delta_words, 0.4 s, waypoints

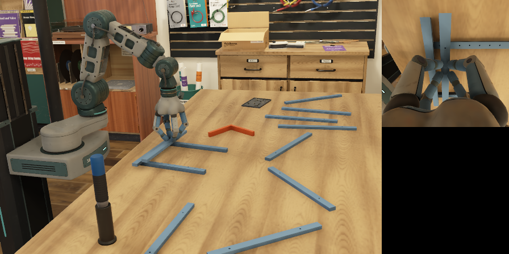R -103 583 1609, 0 100 0, 33 0 -94, 21, tips 0 -21 156, 20 0 155, 0 20 156, -21 0 156. Base. Camera 1400, -2 32 95, 100 5 0

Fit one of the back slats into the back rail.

R down 2 tipaway 0 close 14t500509496i486500493m500486493r514500493
